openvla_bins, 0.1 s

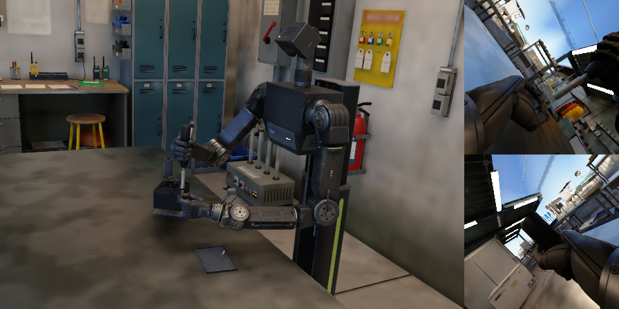R -113 -18 1393, 72 17 -68, -69 0 -73, 0, tips 30 53 87, 16 29 61, 5 28 61, -7 24 58, -17 23 58. L -168 132 1480, -72 -44 53, 64 -15 75, 0, tips 15 -34 90, 16 -45 91, 6 -38 53, -8 -36 47, -18 -35 43. Base. Camera 699, 6 -96 -28

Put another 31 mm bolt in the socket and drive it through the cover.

128 128 128 128 128 128 0 128 128 128 128 128 128 128 128 128 128 128 128 128 128 128 128 127 127 128 128 128 0 128 128 128 128 128 128 128 128 128 128 128 128 128 128 128 128 128 128
